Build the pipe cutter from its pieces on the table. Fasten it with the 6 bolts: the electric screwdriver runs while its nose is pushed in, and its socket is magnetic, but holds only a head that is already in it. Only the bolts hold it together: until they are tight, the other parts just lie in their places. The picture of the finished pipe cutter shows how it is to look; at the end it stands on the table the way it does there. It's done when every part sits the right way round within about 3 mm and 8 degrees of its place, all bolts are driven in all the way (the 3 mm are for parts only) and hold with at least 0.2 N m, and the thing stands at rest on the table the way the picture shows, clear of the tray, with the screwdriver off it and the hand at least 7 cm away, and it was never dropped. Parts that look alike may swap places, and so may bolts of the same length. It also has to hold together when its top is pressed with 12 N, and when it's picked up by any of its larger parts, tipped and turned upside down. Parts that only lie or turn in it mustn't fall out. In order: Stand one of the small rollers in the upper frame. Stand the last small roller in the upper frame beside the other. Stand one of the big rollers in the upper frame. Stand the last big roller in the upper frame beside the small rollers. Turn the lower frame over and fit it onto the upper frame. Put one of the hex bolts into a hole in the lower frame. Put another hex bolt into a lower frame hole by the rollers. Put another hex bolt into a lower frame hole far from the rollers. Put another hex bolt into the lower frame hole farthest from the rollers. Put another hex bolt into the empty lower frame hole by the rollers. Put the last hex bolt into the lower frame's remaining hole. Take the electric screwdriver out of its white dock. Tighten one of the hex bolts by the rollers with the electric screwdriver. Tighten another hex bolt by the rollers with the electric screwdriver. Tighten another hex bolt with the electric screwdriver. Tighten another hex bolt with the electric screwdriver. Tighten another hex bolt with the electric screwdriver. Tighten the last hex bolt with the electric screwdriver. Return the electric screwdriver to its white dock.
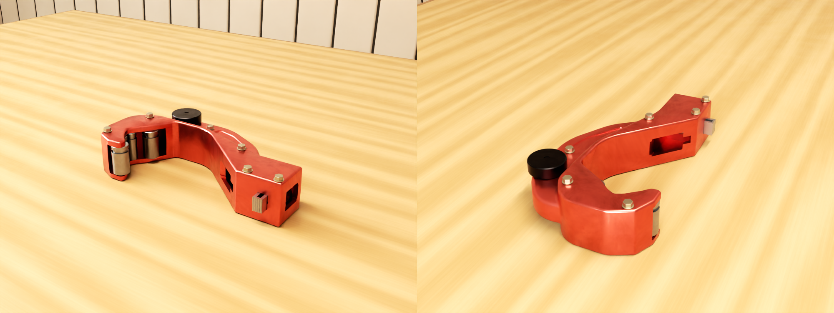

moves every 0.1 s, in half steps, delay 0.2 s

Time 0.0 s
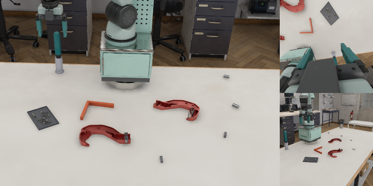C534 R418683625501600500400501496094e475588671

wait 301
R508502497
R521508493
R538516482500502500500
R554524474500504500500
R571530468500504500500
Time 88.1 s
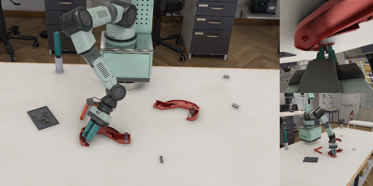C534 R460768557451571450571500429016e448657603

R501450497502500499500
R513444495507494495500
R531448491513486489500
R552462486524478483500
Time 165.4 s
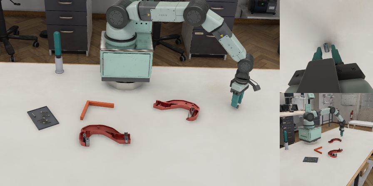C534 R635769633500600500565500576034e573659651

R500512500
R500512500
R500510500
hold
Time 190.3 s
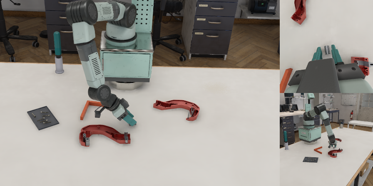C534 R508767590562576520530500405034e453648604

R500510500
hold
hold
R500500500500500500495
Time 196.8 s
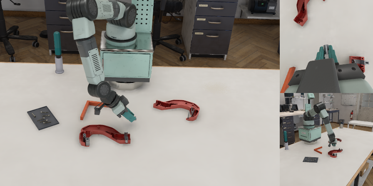C534 R508762589561577520530500405017e453644605

R427446473486486539500
R413462470481484547500
R406474468478484550500
R401482467474482552500
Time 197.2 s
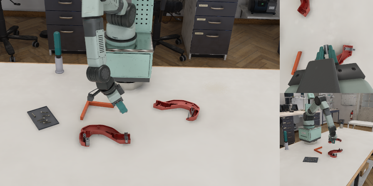C534 R496749585541590517538500407017e464626612

R401490466474482552500
R402496465471482551500
R401502466470482551500
R396510465467482550500
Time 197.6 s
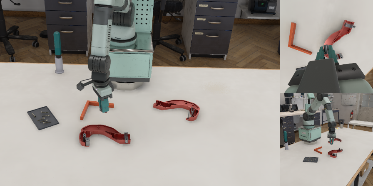C534 R475746579503600502549500413017e478616616

R398516464466482548500
R397524463464482547500e583566453
R402530463463482545500
R406534468466484542500
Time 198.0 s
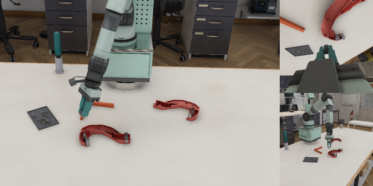C534 R453748571470592477561500420017e493619613

R418542472469484537500
R435550479474488528500e516620450
R455554486480492520500
R473546490488494513500
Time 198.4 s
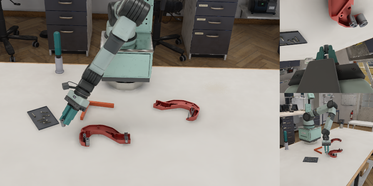C534 R434756565450573452569500428017e504640601

R489536498
R496522501
hold
hold
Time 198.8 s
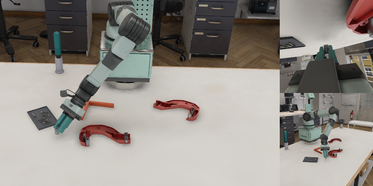C534 R429765563447565445572500430017e505658595

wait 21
R500502500
R500506500
R500508500498500501500
R500510500
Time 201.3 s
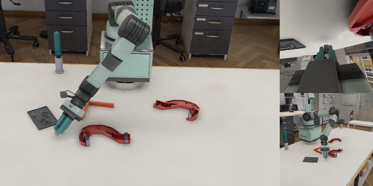C534 R429765563447565446572500430017e505659594

R502510499
R500510500
R500510500
R501512502
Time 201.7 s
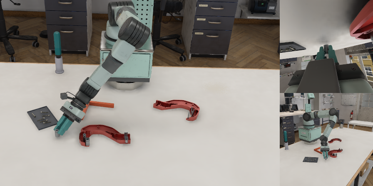C534 R429767563447564445572500430017e505662594

R501508502
hold
R500500500
hold
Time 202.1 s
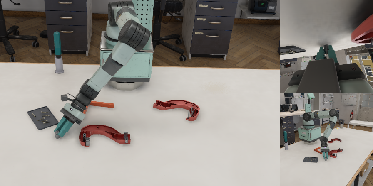C534 R429770563447564445572500430017e506664594

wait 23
R500500500500500500517
hold
hold
hold
hold
hold
hold
hold
hold
hold
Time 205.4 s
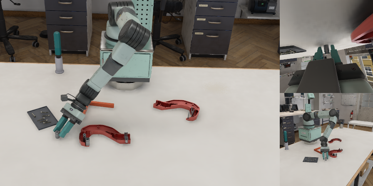C534 R429770563447564445572500430034e506664594

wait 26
R500492500
R499482498
R499472498502502499500
R498462501503502497500
R500462500509506490500
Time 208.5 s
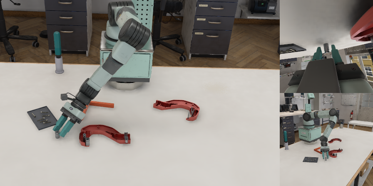C534 R429768563447564445572500430034e506662594

R502466499517514481500
R503472497523522475500
R502476499528526466500
R503478501530530459500
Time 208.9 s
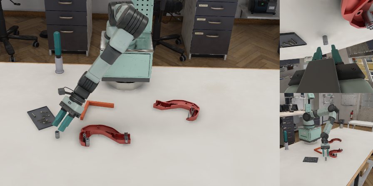C534 R429760563449572453567499426034e502649597

R499480503529530458500
R500482500527530456500
R500484500522528456500e384482533
R502492499517526460500
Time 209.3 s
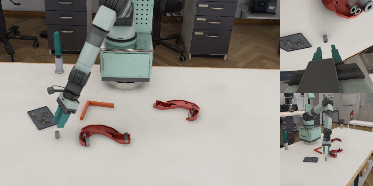C534 R430756564464591479550500414034e481632604

R503502497513522466500
R501516497511516473500
R501530497506510481500
R501534497502506489500
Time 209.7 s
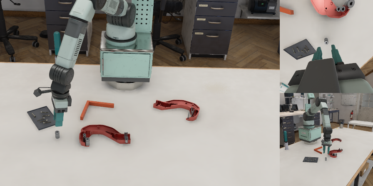C534 R430754563490599497532500405034e461631609

R500528500
R501516502501502497500
hold
R498502501500500500500
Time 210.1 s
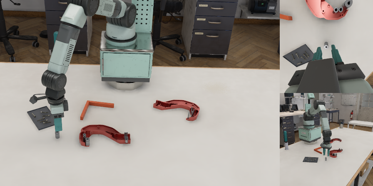C534 R430760563500600500528500404034e455637608

hold
R500500500
hold
hold
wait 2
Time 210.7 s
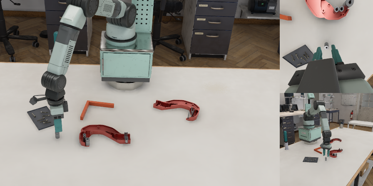C534 R430760563500600500527500404034e454638608

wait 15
R500508500
R501518502
R501524502
R502526499
R502526499
R500522500
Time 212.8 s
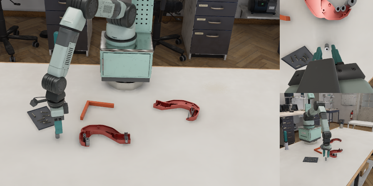C534 R430764563500600501527500404034e454640607

R498512501
R500504500
hold
R500500500500500500495
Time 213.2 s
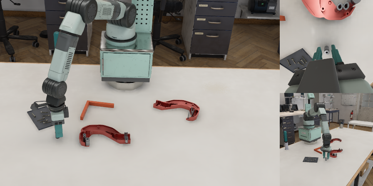C534 R430768563500600500527500404034e453644606

hold
R500500500500500500495
hold
R500500500500500500495
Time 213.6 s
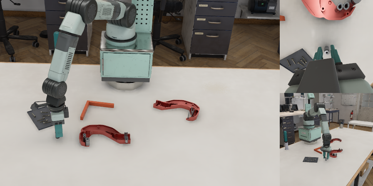C534 R430768563500600500527500404029e453644606

hold
R500500500500500500495
hold
hold
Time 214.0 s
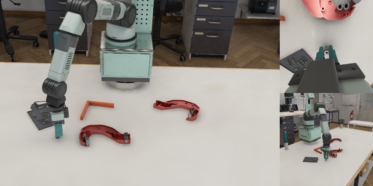C534 R430768563500600500527500404019e453644606

hold
R500500500500500500495
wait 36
R500498500
R498488501
R496476501
R498460501
R503448501500498500500
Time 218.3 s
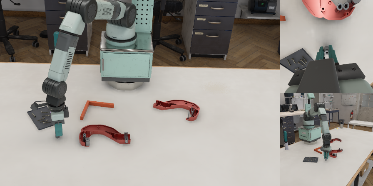C534 R430767563500600500527500404018e453643606

R515440501500494500500
R535442502500486500500
R563456503500474500500
R582472504500464500500
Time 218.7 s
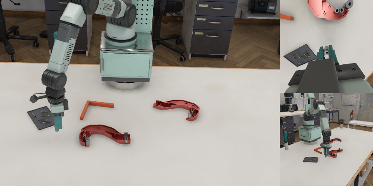C534 R430759564500600500528500404018e455635609

R589486506502458499500
R587500507502460499500
R577516506500464500500
R564532507499470498500
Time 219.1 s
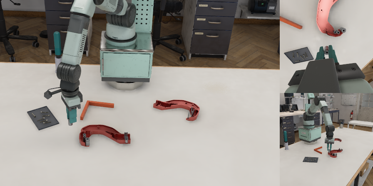C534 R447750564500600500552500414018e463627612

R541542507499482498500e519522481
R520542503500490500500
R507534502
R502522499
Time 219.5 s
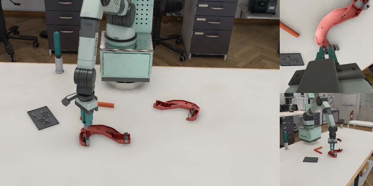C534 R461756566501600500569500428018e468628609

R500510500
hold
hold
hold
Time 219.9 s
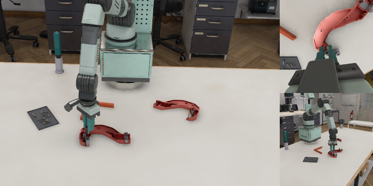C534 R462761566500600501570500429018e469632606

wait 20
R499502498
hold
R501504496
R501508496
R499512498
